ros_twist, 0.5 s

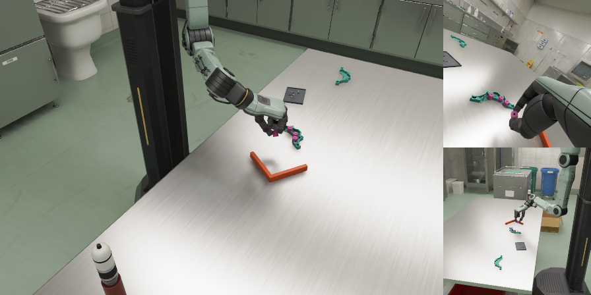R 441 -183 832, 16 18 -97, 91 36 21, 3, tips 19 41 148, 21 73 149, 9 54 76, -13 51 67. Base. Camera 694 -1130 1542, -33 71 -63, 91 41 -1

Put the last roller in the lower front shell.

twist: {linear: {x: 0.001, y: 0.100, z: -0.001}, angular: {x: 0.49, y: 0.14, z: 0.44}}
gripper: {position: 0.000}
thumb: {thumb_x: 0.000, thumb_y: 0.002, thumb_z: 0.000}
index: {index_x: 0.000, index_y: 0.000, index_z: 0.000}
middle: {middle_x: 0.000, middle_y: 0.000, middle_z: 0.000}
ring: {ring_x: 0.000, ring_y: 0.000, ring_z: 0.000}
cmd_vel: {linear: {x: 0.000, y: 0.000}, angular: {z: 0.000}}
